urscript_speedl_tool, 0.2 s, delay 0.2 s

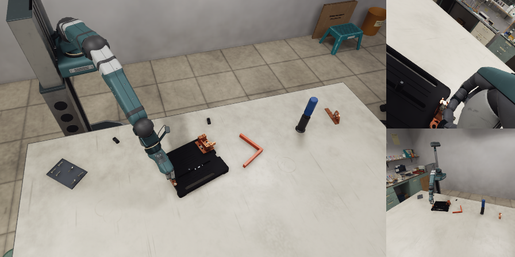R -91 990 586, 12 99 3, 47 -3 -88, 0, tips 20 38 106, 19 52 107, 7 45 63. Base. Camera 1047, 0 76 65, 100 0 0

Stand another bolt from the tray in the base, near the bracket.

speedl(in_tool([0.053, 0.006, 0.064, 0.01, 0.03, -0.05]), a=5)
rq_move(255)
set_thumb([0.000, 0.000, 0.000])
set_index([0.000, -0.005, -0.002])
set_middle([0.000, 0.000, 0.000])
set_base([0.000, 0.000, 0.00])
